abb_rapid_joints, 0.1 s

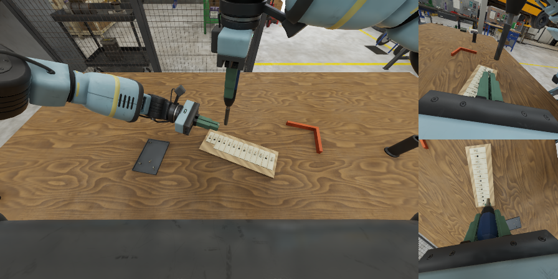R joints 136 19 -83 90 106 -102 1, 489 -51 1058, -1 0 -100, -96 29 1, 28. L joints 131 19 -139 84 -140 -56 46, 505 -20 900, -25 -95 -18, -97 25 2, 2. Torso joints 368. Base. Head 0 55. Camera 200 0 1259, 57 0 -82, 0 -100 0
T_ROB_R: MoveAbsJ [136.3,18.7,-82.8,90.4,106.4,-102.1,0.9], vmax, fine, tool0;
T_ROB_R: g_MoveTo 28.4;
T_ROB_L: MoveAbsJ [131.3,19.2,-139.5,84.1,-140.3,-55.5,45.6], vmax, fine, tool0;
T_ROB_L: g_MoveTo 2.4;
Set_torso [368.4];
Set_base [0.0,0.0,0.0];
Set_head [-0.1,55.1];

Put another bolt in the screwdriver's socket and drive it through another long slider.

T_ROB_R: MoveAbsJ [133.8,19.1,-83.7,91.9,104.4,-100.2,1.4], vmax, fine, tool0;
T_ROB_R: g_MoveTo 0.0;
T_ROB_L: MoveAbsJ [122.2,12.7,-138.6,69.9,-144.0,-69.2,46.1], vmax, fine, tool0;
T_ROB_L: g_MoveTo 5.4;
Set_torso [374.0];
Set_base [0.0,0.1,0.0];
Set_head [-0.1,54.9];
